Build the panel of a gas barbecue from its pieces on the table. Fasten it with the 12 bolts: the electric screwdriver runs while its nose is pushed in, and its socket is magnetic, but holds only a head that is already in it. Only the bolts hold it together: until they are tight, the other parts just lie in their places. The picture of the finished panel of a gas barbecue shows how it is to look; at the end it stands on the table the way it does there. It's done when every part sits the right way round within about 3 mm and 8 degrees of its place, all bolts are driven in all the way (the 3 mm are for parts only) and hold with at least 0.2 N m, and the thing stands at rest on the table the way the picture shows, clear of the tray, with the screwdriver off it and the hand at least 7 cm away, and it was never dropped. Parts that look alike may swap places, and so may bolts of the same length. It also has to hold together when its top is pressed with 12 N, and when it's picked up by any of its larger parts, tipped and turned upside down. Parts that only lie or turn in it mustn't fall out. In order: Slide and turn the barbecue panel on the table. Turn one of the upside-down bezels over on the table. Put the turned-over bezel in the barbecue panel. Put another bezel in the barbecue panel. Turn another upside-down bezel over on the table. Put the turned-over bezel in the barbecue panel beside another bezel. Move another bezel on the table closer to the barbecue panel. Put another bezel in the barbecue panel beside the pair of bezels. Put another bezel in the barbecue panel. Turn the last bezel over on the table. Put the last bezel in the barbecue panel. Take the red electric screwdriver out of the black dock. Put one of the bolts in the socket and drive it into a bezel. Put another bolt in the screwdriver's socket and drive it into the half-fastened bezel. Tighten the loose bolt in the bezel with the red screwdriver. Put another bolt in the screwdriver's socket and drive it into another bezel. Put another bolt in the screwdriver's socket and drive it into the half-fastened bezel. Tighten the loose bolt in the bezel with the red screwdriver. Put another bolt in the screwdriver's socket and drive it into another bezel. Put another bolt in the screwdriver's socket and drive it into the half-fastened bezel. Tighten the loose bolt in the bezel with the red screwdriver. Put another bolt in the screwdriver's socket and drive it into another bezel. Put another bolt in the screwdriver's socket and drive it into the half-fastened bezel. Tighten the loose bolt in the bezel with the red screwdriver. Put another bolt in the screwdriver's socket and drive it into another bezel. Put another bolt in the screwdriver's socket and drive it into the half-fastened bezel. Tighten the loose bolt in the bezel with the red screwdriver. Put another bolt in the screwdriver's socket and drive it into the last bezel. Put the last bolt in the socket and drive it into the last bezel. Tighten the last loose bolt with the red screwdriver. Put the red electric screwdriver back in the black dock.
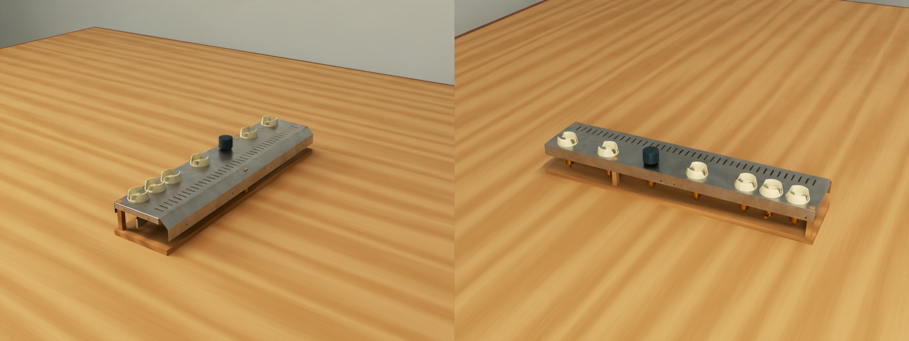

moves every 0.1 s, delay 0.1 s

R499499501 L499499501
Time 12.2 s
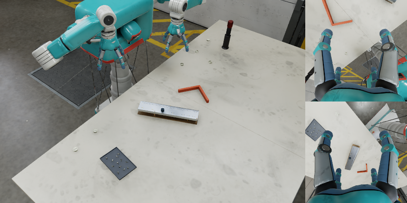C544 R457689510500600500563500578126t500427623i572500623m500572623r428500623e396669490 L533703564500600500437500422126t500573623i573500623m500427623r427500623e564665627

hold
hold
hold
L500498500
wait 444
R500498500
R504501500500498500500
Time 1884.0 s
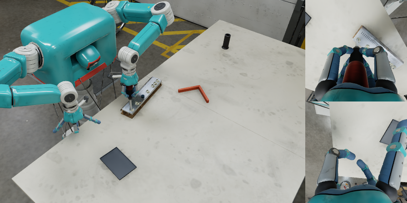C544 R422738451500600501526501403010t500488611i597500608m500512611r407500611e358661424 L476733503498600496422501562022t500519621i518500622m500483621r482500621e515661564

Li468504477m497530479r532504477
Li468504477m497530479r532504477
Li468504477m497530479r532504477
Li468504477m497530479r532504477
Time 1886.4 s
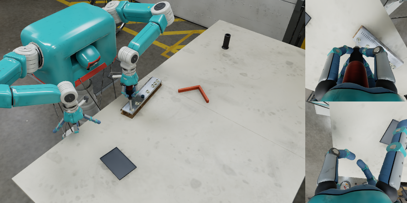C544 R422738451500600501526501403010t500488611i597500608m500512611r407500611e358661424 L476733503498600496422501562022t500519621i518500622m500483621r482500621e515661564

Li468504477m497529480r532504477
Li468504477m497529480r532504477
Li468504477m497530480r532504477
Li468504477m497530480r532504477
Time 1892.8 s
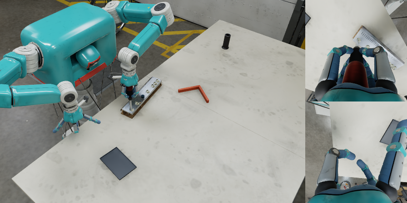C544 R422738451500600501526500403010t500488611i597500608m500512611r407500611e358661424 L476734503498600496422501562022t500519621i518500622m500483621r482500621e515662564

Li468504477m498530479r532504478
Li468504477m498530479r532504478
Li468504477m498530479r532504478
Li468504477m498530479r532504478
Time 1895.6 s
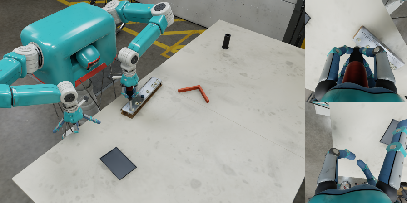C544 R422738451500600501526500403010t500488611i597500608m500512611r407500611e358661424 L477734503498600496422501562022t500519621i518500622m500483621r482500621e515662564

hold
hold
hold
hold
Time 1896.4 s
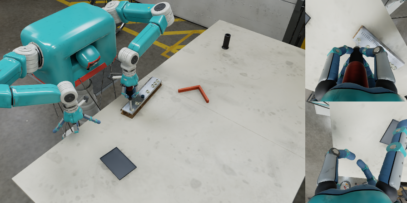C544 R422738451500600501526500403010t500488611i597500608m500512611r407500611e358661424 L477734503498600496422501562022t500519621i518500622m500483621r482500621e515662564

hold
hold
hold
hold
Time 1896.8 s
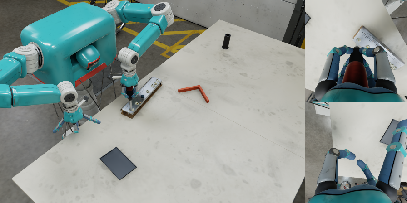C544 R422738451500600501526500403010t500488611i597500608m500512611r407500611e358661424 L477734503498600496422501562022t500519621i518500622m500483621r482500621e515662564

hold
hold
hold
hold
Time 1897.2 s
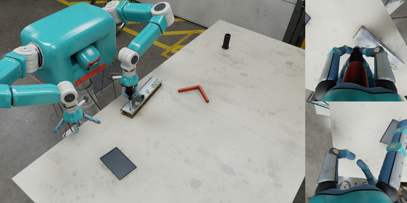C544 R422738451500600501526500403010t500488611i597500608m500512611r407500611e358661424 L477734503498600496422501562022t500519621i518500622m500483621r482500621e515662564

hold
hold
hold
hold
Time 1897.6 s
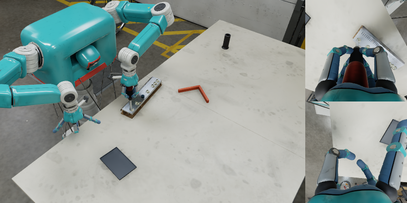C544 R422738451500600501526500403010t500488611i597500608m500512611r407500611e358661424 L477734503498600496422501562022t500519621i518500622m500483621r482500621e515662564

hold
hold
hold
hold
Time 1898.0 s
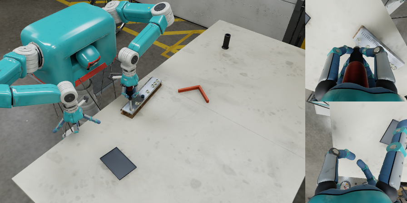C544 R422738451500600501526500403010t500488611i597500608m500512611r407500611e358661424 L477734503498600496422501562022t500519621i518500622m500483621r482500621e515662564

hold
hold
hold
hold
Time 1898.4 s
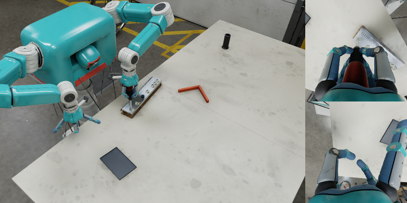C544 R422738451500600501526500403010t500488611i597500608m500512611r407500611e358661424 L477734503498600496422501562022t500519621i518500622m500483621r482500621e515662564

hold
hold
hold
hold
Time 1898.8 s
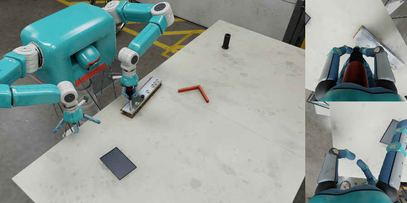C544 R422738451500600501526500403010t500488611i597500608m500512611r407500611e358661424 L477734503498600496422501562022t500519621i518500622m500483621r482500621e515662564

hold
hold
hold
Li468501478
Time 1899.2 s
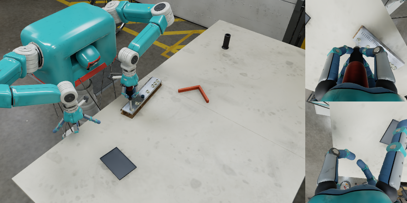C544 R422738451500600501526500403010t500488611i597500608m500512611r407500611e358661424 L477734503498600496422501562022t500519621i518500622m500483621r482500621e515662564

hold
Lt500478487
Li468501478r532501478
Li468501478r532501478
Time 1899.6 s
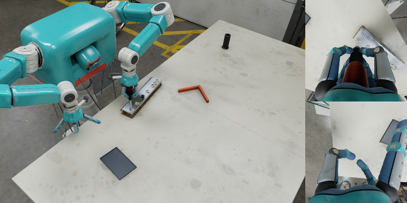C544 R422738451500600501526500403010t500488611i597500608m500512611r407500611e358661424 L477734503498600496422501562022t500519621i518500622m500483621r482500621e515662564

Li468501478r532501478
Li468501478r532501478
Li468501478r532501478
Li468501478r532501478
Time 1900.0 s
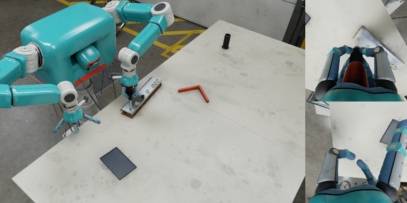C544 R422738451500600501526500403010t500488611i597500608m500512611r407500611e358661424 L477734503498600496422501562022t500519621i518500622m500483621r482500621e515662564

Li468501478r532501478
Li468501478r532501478
Li468501478r532501478
Li468501478r532501478
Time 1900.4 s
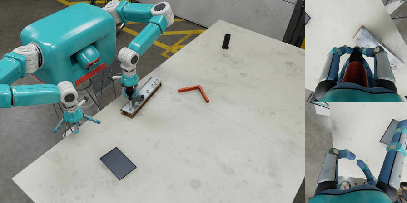C544 R422738451500600501526500403010t500488611i597500608m500512611r407500611e358661424 L477734503498600496422501562022t500519621i518500622m500483621r482500621e515662564

Li468501478r532501478
Li468501478r532501478
Li468501478
Li468501478r532501477
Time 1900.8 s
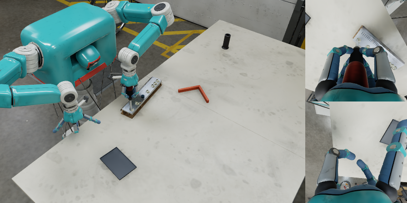C544 R422738451500600501526500403010t500488611i597500608m500512611r407500611e358661424 L477734503498600496422501562022t500519621i518500622m500483621r482500621e515662564

Li468501478r532501477
Li468501478
Li468501478
Lt500478486i468501478
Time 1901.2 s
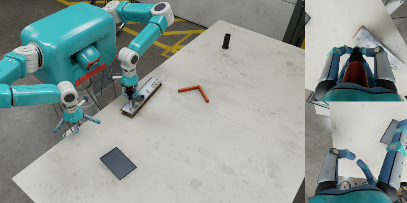C544 R422738451500600501526500403010t500488611i597500608m500512611r407500611e358661424 L477734503498600496422501562022t500519621i518500622m500483621r482500621e515662564

Li468501478r532501477
Li468501478r532501477
Li468501478r532501477
Li468501478r532501477
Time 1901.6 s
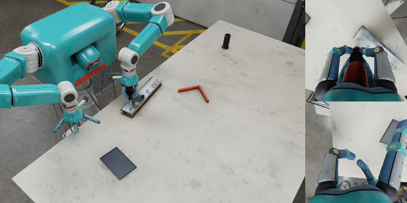C544 R422738451500600501526500403010t500488611i597500608m500512611r407500611e358661424 L477734503498600496422501562022t500519621i518500622m500483621r482500621e515662564

Li468501478r532501477
Li468501478r532501477
Li468501478r532501477
Li468501478r532501477
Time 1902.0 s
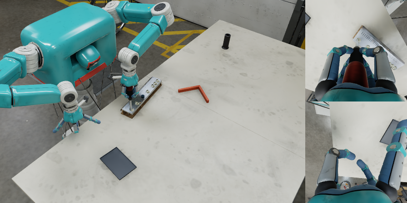C544 R422738451500600501526500403010t500488611i597500608m500512611r407500611e358661424 L477734503498600496422501562022t500519621i518500622m500483621r482500621e515662564

Li468501478r532501477
Li468501478r532501477
Li468501478r532501477
Li468501478r532501477
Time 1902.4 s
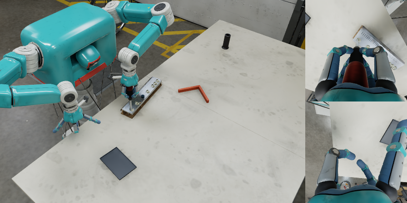C544 R422738451500600501526500403010t500488611i597500608m500512611r407500611e358661424 L477734503498600496422501562022t500519621i518500622m500483621r482500621e515662564

Li468501478r532501477
Li468501478r532501477
Li468501478r532501477
Li468501478r532501477
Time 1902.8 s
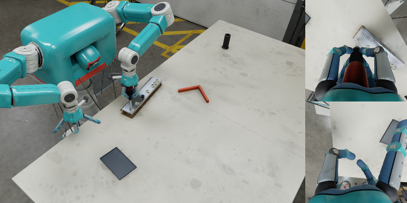C544 R422738451500600501526500403010t500488611i597500608m500512611r407500611e358661424 L477734503498600496422501562022t500519621i518500622m500483621r482500621e515662564

Li468501478r532501477
Li468501478r532501477
Li468501478r532501477
Li468501478r532501477
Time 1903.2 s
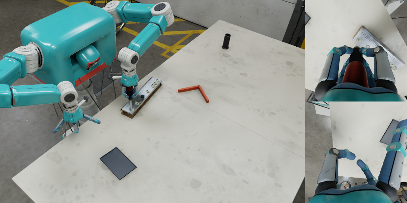C544 R422738451500600501526500403010t500488611i597500608m500512611r407500611e358661424 L477734503498600496422501562022t500519621i518500622m500483621r482500621e515662564

Li468501478r532501477
Li468501479m500531478r532501478
Li468501479r532501478
Li468501478r532501477
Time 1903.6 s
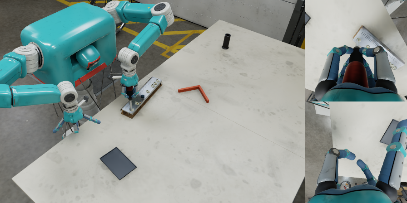C544 R422738451500600501526500403010t500488611i597500608m500512611r407500611e358661424 L477734503498600496422501562022t500519621i518500622m500483621r482500621e515662564

Li468501478r532501477
Li468501478r532501477
Li468501478r532501477
Li468501478r532501477
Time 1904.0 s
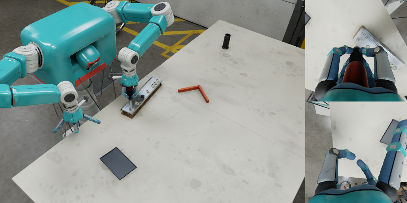C544 R422738451500600501526500403010t500488611i597500608m500512611r407500611e358661424 L477734503498600496422501562022t500519621i518500622m500483622r482500621e515662564

Li468501478r532501477
Li468501478r532501477
Li468501478r532501477
Li468501478r532501477
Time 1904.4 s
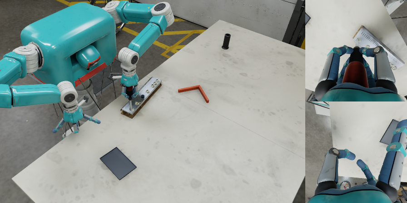C544 R422738451500600501526500403010t500488611i597500608m500512611r407500611e358661424 L477734503498600496422501562022t500519621i518500622m500483622r482500621e515662564

Li468501478r532501477
Li468501478r532501477
Li468501478r532501477
Li468501478r532501477
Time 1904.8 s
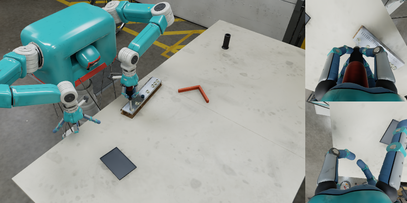C544 R422738451500600501526500403010t500488611i597500608m500512611r407500611e358661424 L477734503498600496422501562022t500519621i518500622m500483621r482500621e515662564

Li468501478r532501477
Li468501478r532501477
Li468501478r532501477
Li468501478r532501477
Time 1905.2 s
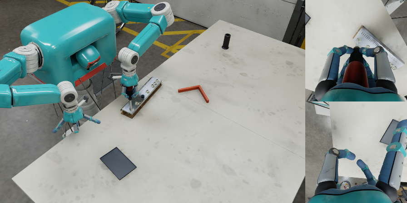C544 R422738451500600501526500403010t500488611i597500608m500512611r407500611e358661424 L477734503498600496422501562022t500519621i518500622m500483622r482500621e515662564

Li468501478r532501477
Li468501478r532501477
Li468501478r532501477
Li468501478r532501477
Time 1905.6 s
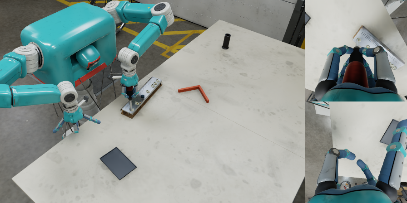C544 R422738451500600501526500403010t500488611i597500608m500512611r407500611e358661424 L477734503498600496422501562022t500519621i518500622m500483621r482500621e515662564

Li468501478r532501477
Li468501478r532501477
Li468501478r532501477
L500501501i468501478r532501477
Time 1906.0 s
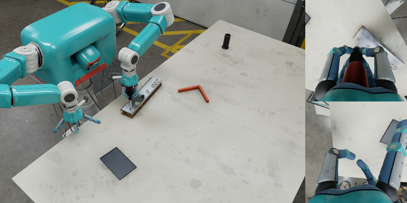C544 R422738451500600501526500403010t500488611i597500608m500512611r407500611e358661424 L477734503498600496422501562022t500519621i518500622m500483622r482500621e515662564

L500500502499500501500i468501478r532501477
L502500504497500502500i468501478r532501477
L503500506495500503500i468501478r532501477
L505500509493500505500i468501478r532501477
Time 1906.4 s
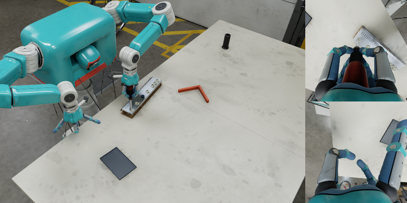C544 R422738451500600501526501403010t500488611i597500608m500512611r407500611e358661424 L477734504496600493422502562022t500519621i518500622m500483622r482500621e516662565

L506500512490500506500i468501478r532501477
L507501514488500507500i468501478r532501477
L508503514488500507500i468501478r532501477e517508535
L508504514489500507500i468501478r532501477
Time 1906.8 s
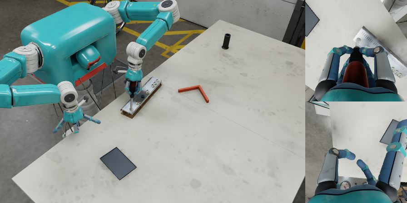C544 R422738451500600501526501403010t500488611i597500608m500512611r407500611e358661424 L480734508487597478422504562022t500519621i518500622m500483622r482500621e523664577

L507504513489500507500i468501478r532501477
L506503511491500506500i468501478r532501477
L504503508493500504500i468501478r532501477
L502502505496500502500i468501478r532501477
